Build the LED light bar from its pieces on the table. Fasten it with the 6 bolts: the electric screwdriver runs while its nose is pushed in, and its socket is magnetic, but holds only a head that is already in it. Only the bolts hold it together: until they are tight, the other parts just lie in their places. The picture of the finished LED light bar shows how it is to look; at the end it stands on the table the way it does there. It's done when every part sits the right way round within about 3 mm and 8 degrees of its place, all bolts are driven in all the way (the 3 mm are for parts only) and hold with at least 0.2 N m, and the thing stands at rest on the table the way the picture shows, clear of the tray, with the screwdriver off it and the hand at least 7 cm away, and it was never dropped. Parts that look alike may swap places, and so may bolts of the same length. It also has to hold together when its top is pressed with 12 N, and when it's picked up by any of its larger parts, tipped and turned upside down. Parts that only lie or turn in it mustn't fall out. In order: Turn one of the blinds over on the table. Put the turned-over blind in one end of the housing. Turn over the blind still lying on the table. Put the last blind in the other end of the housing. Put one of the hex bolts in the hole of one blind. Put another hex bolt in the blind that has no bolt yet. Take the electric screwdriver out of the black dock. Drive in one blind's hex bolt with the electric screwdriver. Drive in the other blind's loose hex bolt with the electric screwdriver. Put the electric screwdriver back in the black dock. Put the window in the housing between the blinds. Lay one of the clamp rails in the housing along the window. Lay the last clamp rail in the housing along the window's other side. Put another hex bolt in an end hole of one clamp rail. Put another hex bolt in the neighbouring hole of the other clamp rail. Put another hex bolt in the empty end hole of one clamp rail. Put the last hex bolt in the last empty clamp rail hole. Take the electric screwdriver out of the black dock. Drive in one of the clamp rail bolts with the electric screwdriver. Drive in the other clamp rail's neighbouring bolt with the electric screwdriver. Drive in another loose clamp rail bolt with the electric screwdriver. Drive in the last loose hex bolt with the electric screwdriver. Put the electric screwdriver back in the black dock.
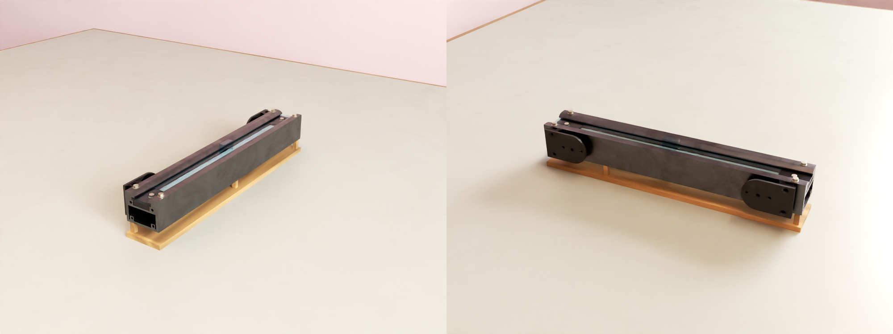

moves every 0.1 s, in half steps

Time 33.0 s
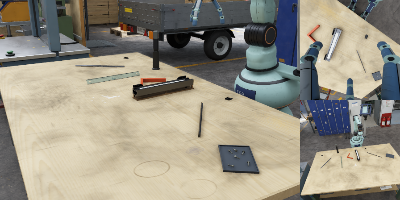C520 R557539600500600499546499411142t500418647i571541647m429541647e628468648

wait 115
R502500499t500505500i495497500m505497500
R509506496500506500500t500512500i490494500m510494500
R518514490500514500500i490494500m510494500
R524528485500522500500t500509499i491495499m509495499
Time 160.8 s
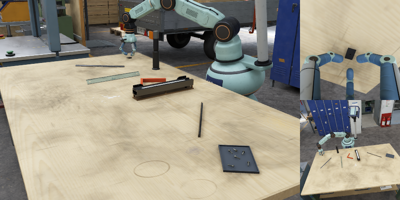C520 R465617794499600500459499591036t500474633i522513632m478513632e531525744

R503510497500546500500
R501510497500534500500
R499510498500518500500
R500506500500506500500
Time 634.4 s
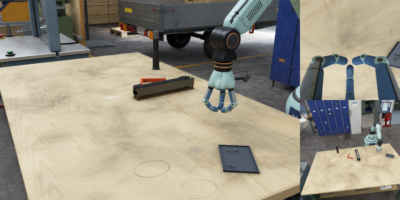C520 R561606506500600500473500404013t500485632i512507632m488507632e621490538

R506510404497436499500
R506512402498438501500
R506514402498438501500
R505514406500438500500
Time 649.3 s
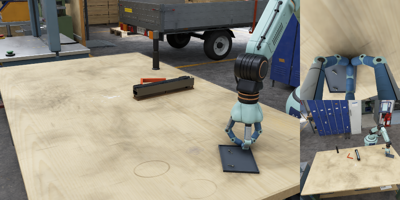C520 R572620470500600499581500441008t500488632i511506632m490506632e619503519

R501500506
hold
hold
R500502500
hold
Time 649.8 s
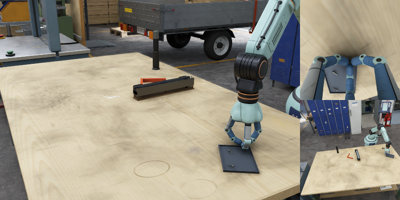C520 R572620471500600499581500441008t500488632i511506632m490506632e619503519

hold
R501500497
hold
R500500500
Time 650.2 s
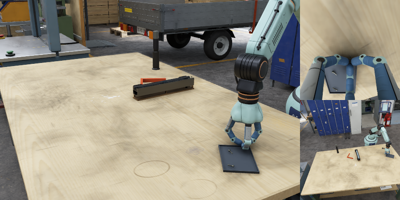C520 R572620471500600499581500441008t500488632i511506632m490506632e619503519

hold
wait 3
Rt500501500m501500500
Rt500505500i496498500m504498500
hold
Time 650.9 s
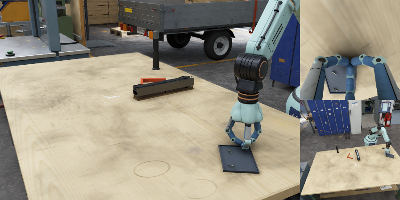C520 R572620471500600499581500441004t500490632i509505632m492505632e619503519

Rt500505500m504498500
Rt500500499i500499500m501500500
Rt500501499i498498498m503498498
Rm503498497
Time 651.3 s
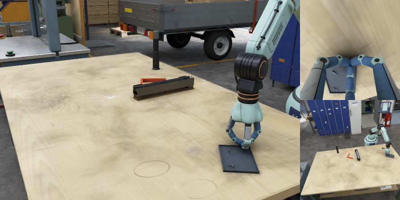C520 R572620471500600499581500441001t500492632i508504632m493504633e619503519

Ri498499498
Rm502499498
Ri498500499
hold
hold
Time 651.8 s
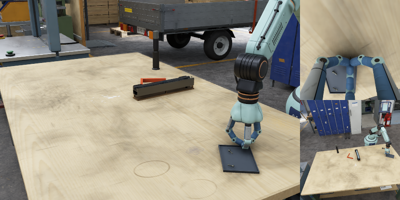C520 R572620471500600499581500441001t500492632i508504632m493504632e619503519

Rt500502499i498499499m502498498
R500498500m503498498
R499492498
R499488498
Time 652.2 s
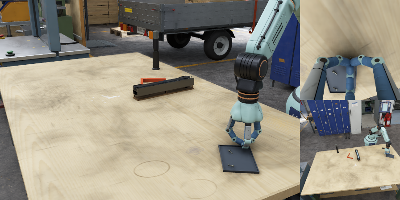C520 R572619471500600499581499441001t500492632i508505632m493504632e620502519

R500486500498502501500
R499486498494518502500
R501488497490536502500
R504492494486554504500
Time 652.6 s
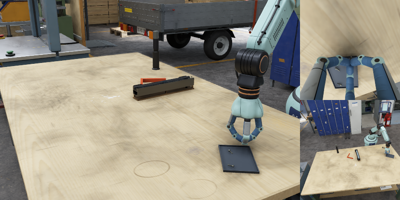C520 R572616470499600495572498430001t500492632i508505632m493504632e621500521

R503496492485564506500
R507500491484570509500
R506502489485570511500
R503504492489550509500
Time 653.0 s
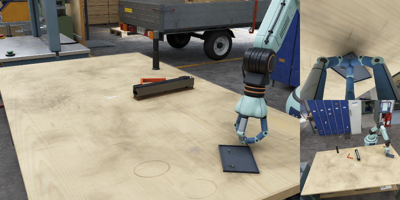C520 R573616468488598487529491405001t500492632i508505632m493504632e624496523

R502508495493530505500
R501508497496514502500
R499508498
R501506502i497499499
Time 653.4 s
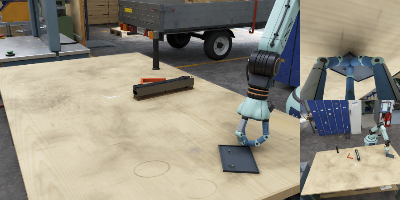C520 R573618467484598486516488402001t500492632i508505632m493504632e625496522

R504504505
R507500506504500498500
R506498504506500493500
R504498505509500490500
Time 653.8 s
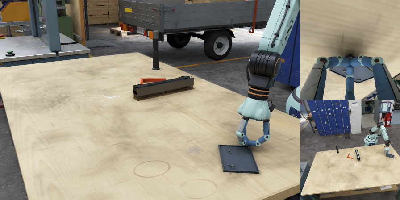C520 R574618468486598488516490402001t500492632i507505632m492504632e625496522

R502498506510500487500
R503498503512500486500
R503498503512500486500i498499498
R503498503510500489500
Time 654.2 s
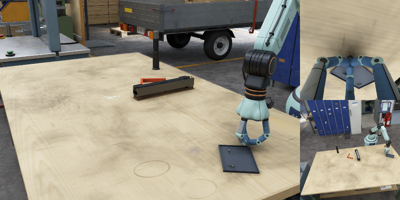C520 R575617469495600496515496401000t500492632i507505632m493504632e623499521

R503498503507500491500
Rt500502498
hold
R500498500
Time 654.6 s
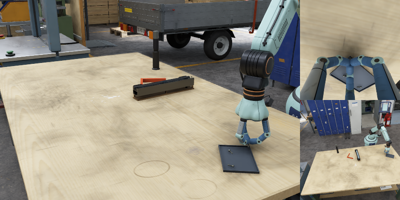C520 R576617470500600499515499401000t500492632i508505632m494504631e622500520

R497496499
R497492497i497498498m502500500
R494488496
R490482491
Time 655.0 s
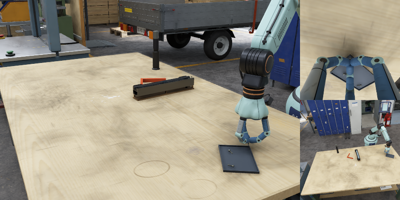C520 R575616469500600499515499401000t500492632i508505632m494504631e622500520

R488478492
R493486494
Rm501499500
R500500500
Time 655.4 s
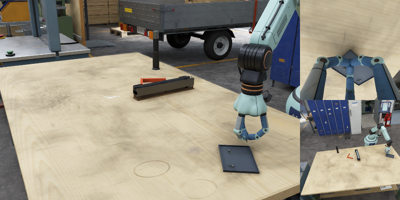C520 R573612468500600499515499401000t500492632i508504632m494504632e622500520

hold
Ri497498497
Rm501500500
hold
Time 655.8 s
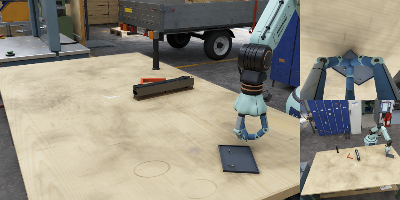C520 R573612468500600499515499401000t500492632i508504632m494504632e622500520

hold
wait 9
Rm500500501
hold
Ri497497497
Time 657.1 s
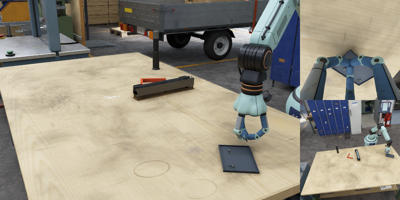C520 R573612468500600499515499401000t500492632i508504632m494504632e622500520

hold
hold
hold
hold
hold
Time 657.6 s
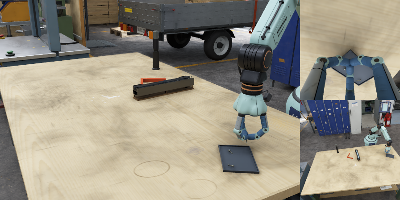C520 R573612468500600499515499401000t500492632i508504632m494504632e622500520

hold
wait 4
Ri496498496
hold
hold
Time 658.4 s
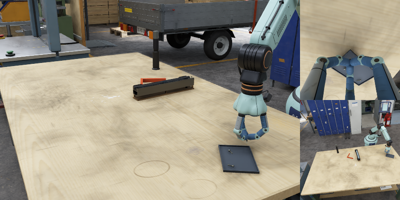C520 R573612468500600499515499401000t500492632i508504632m494504632e622500520

hold
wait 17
Rm500499500
hold
R500498504500506500500
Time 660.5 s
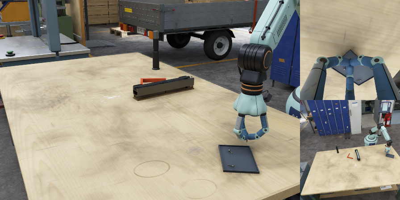C520 R573612468500600499515499401000t500492632i508504632m493503631e622500520

R498494516500516500500
R495488533500530500500
R492482547500544500500
R491476560500552500500m500500501
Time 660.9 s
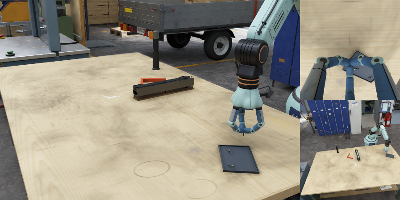C520 R572609476499600499489498401000t500492632i508504632m493503631e623496524

R489472570500554500500
R487470580502554499500
R487470591502554499500
R487472597502556499500
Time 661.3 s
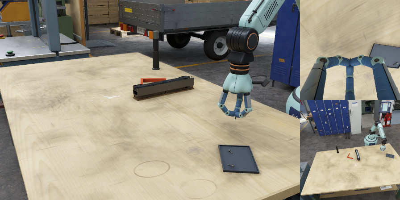C520 R569603495499600499449498414000t500492632i508504632m493503631e625489534

R487476597500554500500
R483478597500554500500
R479480603502554499500
R480482605502554499500
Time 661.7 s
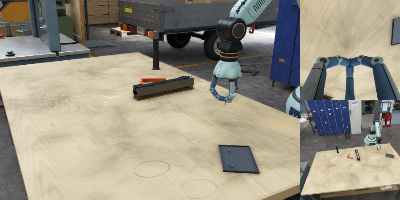C520 R566599513499600499422498438000t500492632i507504632m493503631e628483544

R483482607502556499500
R487486606502554499500
R488492603502554499500
R487492601502556499500
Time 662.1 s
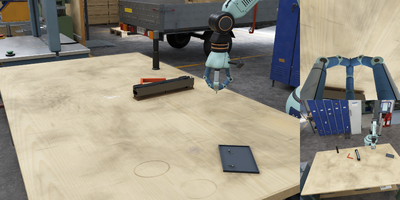C520 R563596537499600499403499475000t500492632i507504632m493503631e630480552

R486490600502554499500
R488490603503554501500
R486494608503554501500
R484498609500554500500
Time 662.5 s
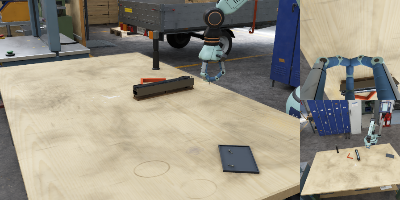C520 R559594563499600499402499521000t500492632i507504632m493503631e629480558

R483500607500554500500
R481500608502554499500
R483504607502554499500
R483506607503554501500
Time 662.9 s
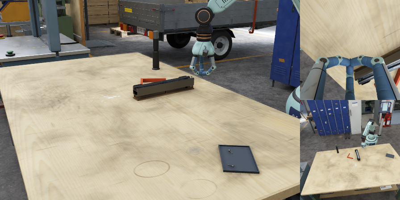C520 R555594587499600499420500559000t500492632i507504632m493503631e625482566

R481506608503554501500
R482506604502554499500
R477508599502554499500
R478508590503554501500
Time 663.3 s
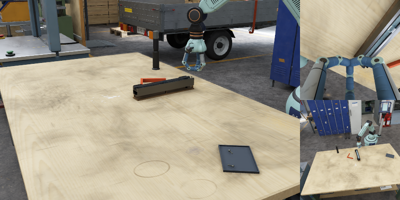C520 R551595607500600499446500584000t500492632i507504632m493503631e618487576

R483512581503554501500
R489512570503554501500
R493514560500556500500
R496512545500548500500i497498497
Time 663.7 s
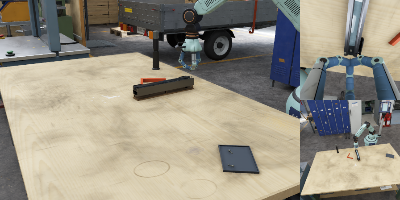C520 R548598623500600500485500599000t500492632i507504632m493503632e613493584

R497512534503538501500
R500508520503524501500
R499504507
R498500501500502500500
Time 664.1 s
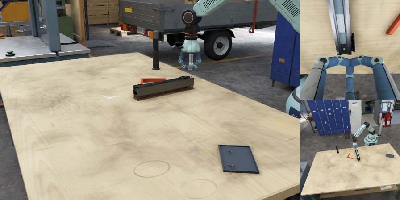C520 R548600628499600500505500600000t500492632i507504632m493503632e612495587

R500500500
hold
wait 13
Rt500503498
hold
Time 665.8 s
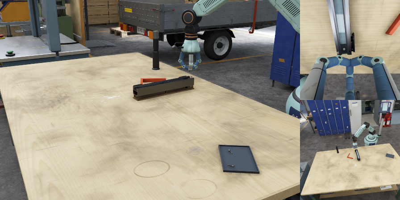C520 R548600628499600500505500600000t500492632i507504632m493503632e612495587

hold
R499500498m501500500
R497502497
R492506497
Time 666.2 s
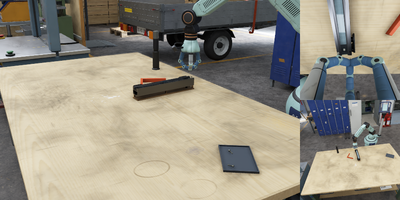C520 R547600627499600500505500600000t500492632i508504632m493504632e612495587

R489510494
R489512494
R491512495
R495512498
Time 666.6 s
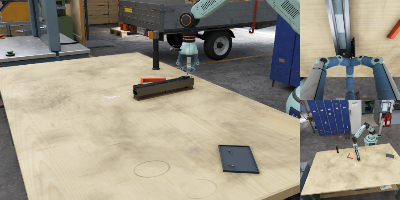C520 R545603626499600500505500600000t500492632i508504632m493504632e610497587

R500510500
R500508500
hold
R500502500
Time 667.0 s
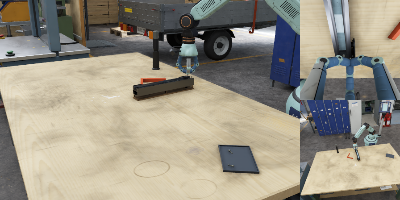C520 R545604626499600500505500600000t500492632i508504632m493504632e609497587

R502502499
hold
R500502500
hold
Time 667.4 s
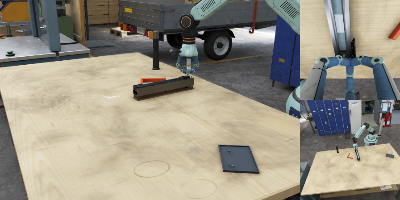C520 R545604626499600500505500600000t500492632i508504632m493504631e609497587

hold
hold
hold
R500502500
R502502499
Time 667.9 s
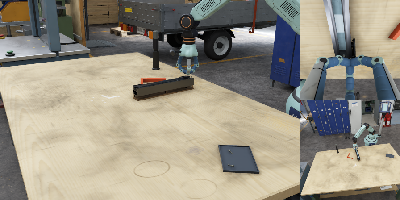C520 R545605626499600500505500600000t500492632i508504632m493504631e609497587

R502504499
R499504498
R499504498
R500504500
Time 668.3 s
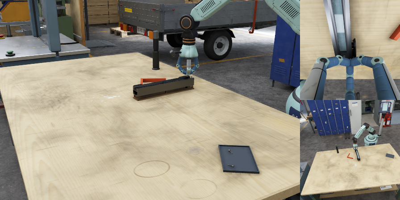C520 R545605626499600500505500600000t500492632i508504631m493504631e609498587

R500504500
hold
R500502500
R501504502
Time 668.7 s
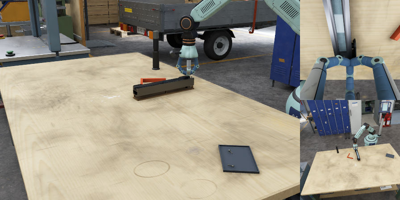C520 R545606626499600500505500600000t500492632i508504631m493504631e609498588

R501506502
R502506499
R502504499
R500500500
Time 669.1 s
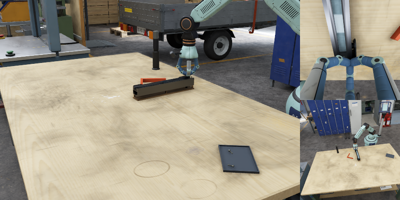C520 R545607626499600500505500600000t500492632i508504631m494504631e609498588

hold
hold
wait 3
Rt500502498i497499498
Rt500501499i499500499
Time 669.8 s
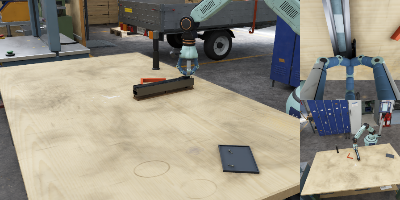C520 R545607626499600500505500600000t500492632i508504631m494504631e609498588

Rt500499500i501501500m499501500
Rt500497500i503502500m497502500
Rt500494500i505503500m495503500
Rt500495500
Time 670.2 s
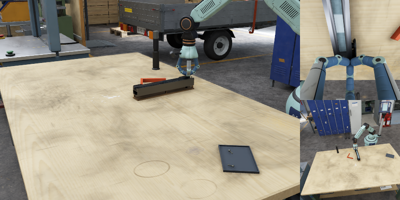C520 R545607626499600500505500600006t500489632i510505631m491505631e609498588

hold
Rt500498501i501501501m498501501
hold
hold
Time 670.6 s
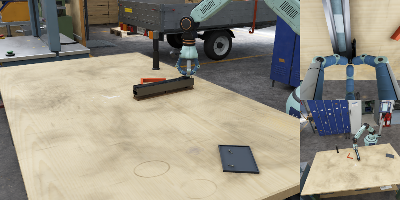C520 R545607626499600500505500600013t500486633i513507632m488507632e609498588

Rm499501501
hold
hold
hold
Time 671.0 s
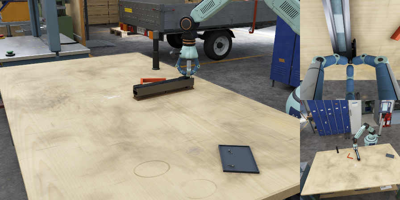C520 R545607626499600500505500600014t500485633i513507632m488508633e609498588

R500498500
R502496499
R502490499
R500486500
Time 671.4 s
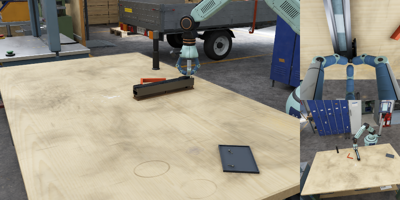C520 R545606626499600500505500600014t500485633i513507632m487508633e609497587

R498484501
R498484501
R498484501
R499488498
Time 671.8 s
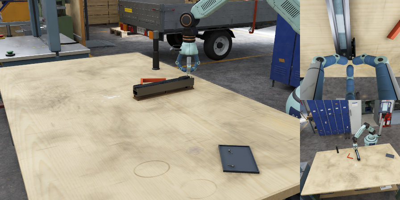C520 R545602626499600500505500600014t500485633i513507632m487508633e610496587

hold
hold
R498500501
hold
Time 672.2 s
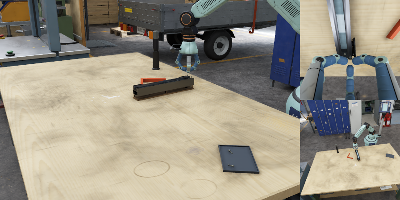C520 R545601626499600500505500600014t500485633i513507632m487508633e610496587

hold
hold
hold
hold
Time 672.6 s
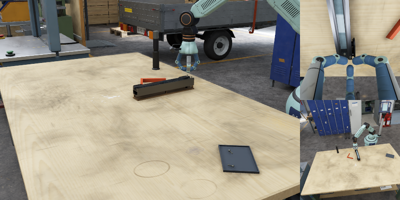C520 R545601626499600500505500600014t500485633i513507632m487508633e610496587

hold
hold
hold
hold
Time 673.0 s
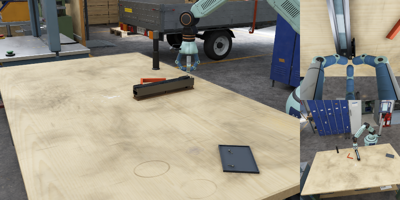C520 R545601626499600500505500600014t500485633i513507632m487508633e610496587

hold
hold
hold
hold
